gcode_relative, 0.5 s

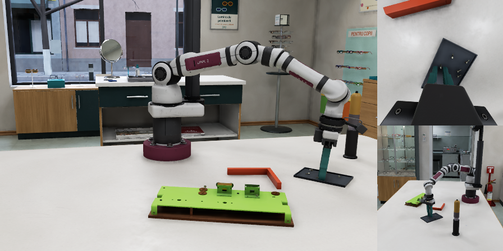R 353 398 16, -5 -8 -100, -87 49 0, 13. Camera 1318 -231 385, -95 22 -20, 23 97 1

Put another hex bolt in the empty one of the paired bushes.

G91 G1 X0.0 Y0.0 Z0.0 A0.0 B0.0 C0.0 S0.0
